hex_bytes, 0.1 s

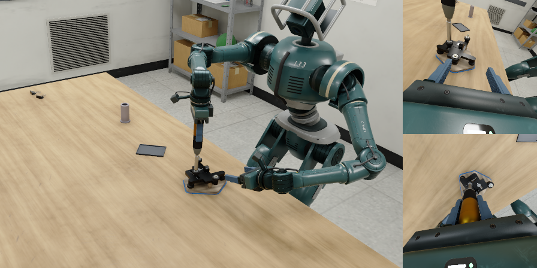R 33 734 1343, 1 100 0, -15 0 99, 34. L 180 849 1288, -58 37 73, 78 0 62, 80. Base. Camera 948, 3 48 88, 100 -6 0

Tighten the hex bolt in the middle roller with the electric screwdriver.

803800807800800800FD680080080080080080044E800800800
